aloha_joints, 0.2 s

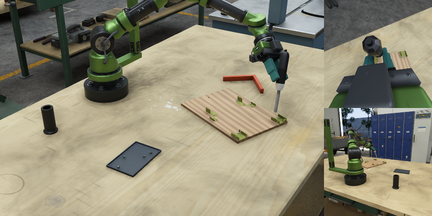R joints -47 54 -31 65 -50 57 55, 612 173 918, 65 -49 -58, -42 -87 27, 28. Camera 1064 -1059 1503, -53 70 -48, 80 59 -2
[-0.818, 0.940, -0.536, 1.134, -0.879, 0.991, 0.963, 0.29]

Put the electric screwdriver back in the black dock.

[-0.834, 0.863, -0.580, 1.165, -0.892, 1.081, 0.930, 0.00]
